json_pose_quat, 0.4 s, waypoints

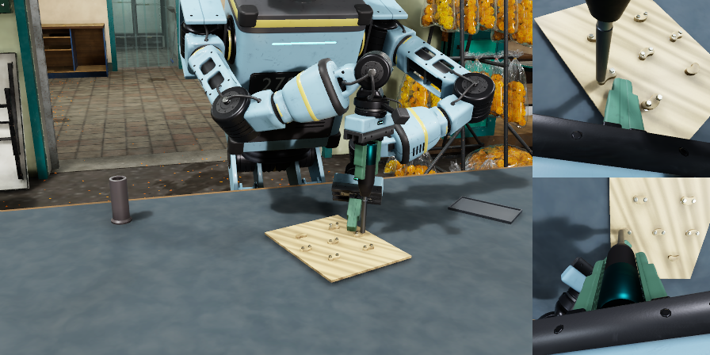R 525 24 153, 0 -1 -100, 51 -86 1, 35. L 500 9 22, 71 -40 -58, -50 -87 0, 0. Base. Camera 1534 -445 513, -92 23 -32, 24 97 0
{"right": {"position": [0.525, 0.024, 0.153], "rotation": [0.005, 0.965, 0.262, -0.002], "gripper": 0.035}, "left": {"position": [0.500, 0.009, 0.022], "rotation": [0.117, 0.858, -0.229, 0.444], "gripper": 0.000}, "base": [0.000, 0.000, 0.000]}

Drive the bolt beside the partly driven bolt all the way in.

{"right": {"position": [0.525, 0.024, 0.155], "rotation": [0.002, 0.966, 0.260, -0.003], "gripper": 0.025}, "left": {"position": [0.500, 0.010, 0.016], "rotation": [0.116, 0.861, -0.229, 0.438]}}
